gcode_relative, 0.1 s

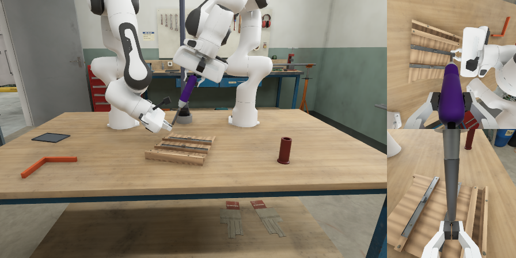R 445 -63 878, 0 83 -56, 100 0 0, 2. L 445 35 1068, 0 -42 -91, 0 -91 42, 33. Camera 1343 5 1186, -94 4 -33, 4 100 0

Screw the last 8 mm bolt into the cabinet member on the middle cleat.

T1 G91 G1 X0.0 Y1.0 Z2.2 A0.0 B0.0 C0.0 S3.3
T2 G91 G1 X0.0 Y0.0 Z0.0 A0.0 B0.0 C0.0 S0.1
